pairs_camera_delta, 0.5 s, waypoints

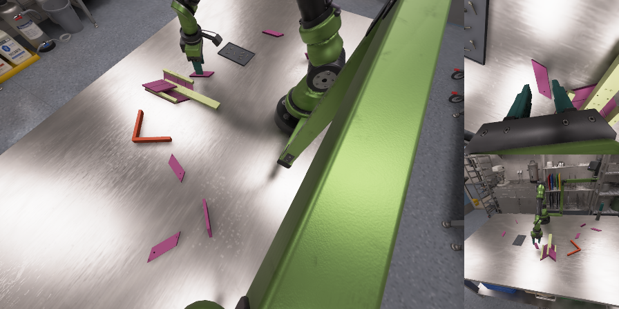R -131 -360 675, 1 25 97, -3 97 -25, 42. Camera 1282, 0 -40 -92

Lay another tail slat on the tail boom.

position x=-1 y=+4 z=+19 rotation rx=-9.1 ry=-0.5 rz=+0.2
